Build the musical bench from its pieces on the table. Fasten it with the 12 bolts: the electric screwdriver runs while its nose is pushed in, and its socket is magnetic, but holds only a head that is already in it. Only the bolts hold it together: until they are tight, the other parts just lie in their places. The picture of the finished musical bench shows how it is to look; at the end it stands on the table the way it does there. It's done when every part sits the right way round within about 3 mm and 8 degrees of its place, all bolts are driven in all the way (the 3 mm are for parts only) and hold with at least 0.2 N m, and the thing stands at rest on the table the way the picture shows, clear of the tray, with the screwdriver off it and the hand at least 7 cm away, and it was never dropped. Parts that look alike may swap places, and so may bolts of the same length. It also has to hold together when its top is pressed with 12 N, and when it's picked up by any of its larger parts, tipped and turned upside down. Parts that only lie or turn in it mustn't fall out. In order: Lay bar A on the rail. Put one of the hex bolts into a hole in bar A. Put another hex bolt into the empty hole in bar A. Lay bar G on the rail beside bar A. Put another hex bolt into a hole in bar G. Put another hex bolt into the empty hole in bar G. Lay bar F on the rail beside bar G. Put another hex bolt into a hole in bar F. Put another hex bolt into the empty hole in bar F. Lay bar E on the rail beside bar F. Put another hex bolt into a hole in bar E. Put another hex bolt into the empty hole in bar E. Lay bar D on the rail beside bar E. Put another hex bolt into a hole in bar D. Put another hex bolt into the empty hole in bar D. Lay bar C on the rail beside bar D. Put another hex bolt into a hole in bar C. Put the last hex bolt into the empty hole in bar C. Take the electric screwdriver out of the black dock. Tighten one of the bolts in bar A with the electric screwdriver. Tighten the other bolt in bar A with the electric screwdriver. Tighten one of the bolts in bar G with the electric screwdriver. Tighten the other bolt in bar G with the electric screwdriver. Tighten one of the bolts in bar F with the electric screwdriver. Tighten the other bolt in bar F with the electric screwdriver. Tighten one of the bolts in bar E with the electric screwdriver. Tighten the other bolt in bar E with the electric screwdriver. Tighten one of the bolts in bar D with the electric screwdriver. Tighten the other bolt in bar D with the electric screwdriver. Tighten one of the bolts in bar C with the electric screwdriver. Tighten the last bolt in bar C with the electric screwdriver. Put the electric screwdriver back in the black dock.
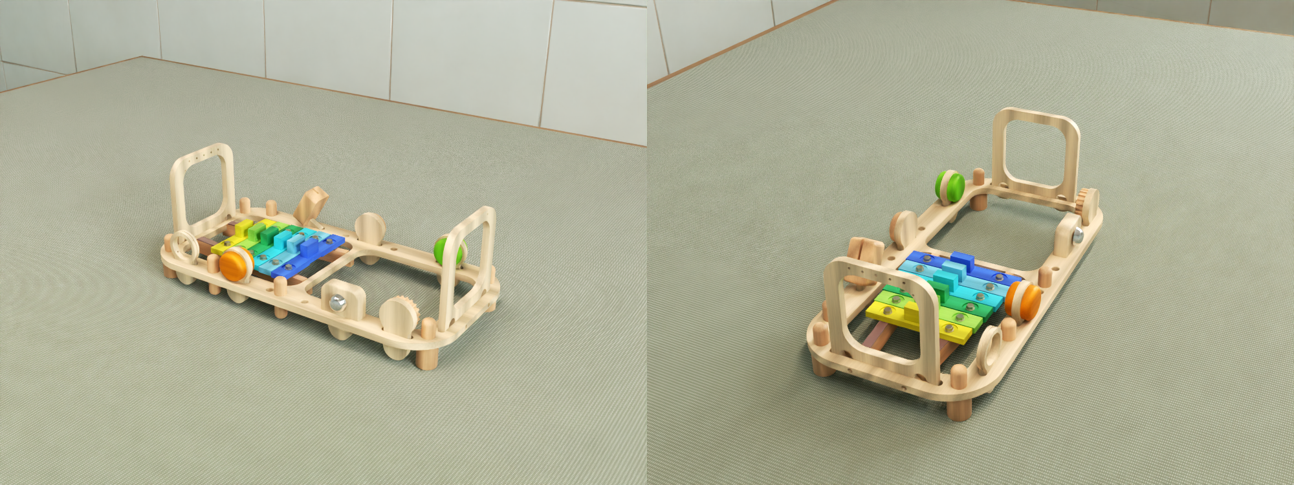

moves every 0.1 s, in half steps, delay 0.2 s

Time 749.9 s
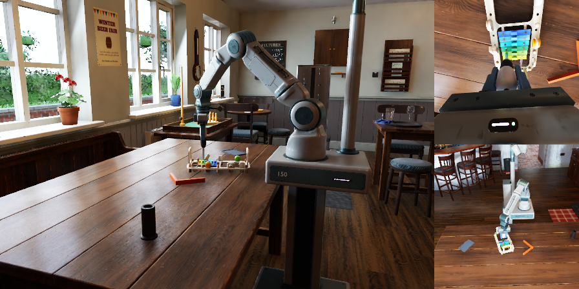C510 R484568655501599513496513401034e525459587

R498508467526500499500
R499506476517500500500
R499500485509500499500
R501492492
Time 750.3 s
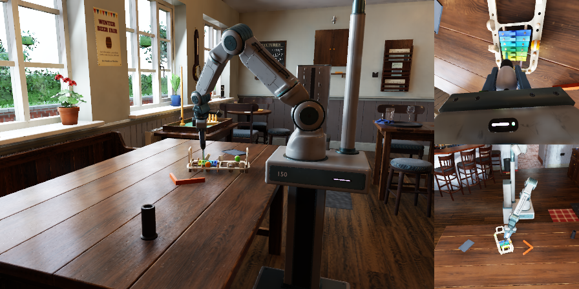C510 R483570648503593538496538407034e520457569

R501482498496500500500
R500474504487500501500
R500470506476500501500
R498474506468500500500
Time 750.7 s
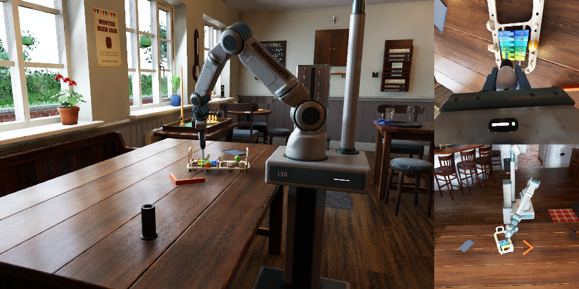C510 R483569646503592540496540409034e520457566

R495480502465500502500
R493488497465500502500
R492494493469500503500
R492500493473500503500
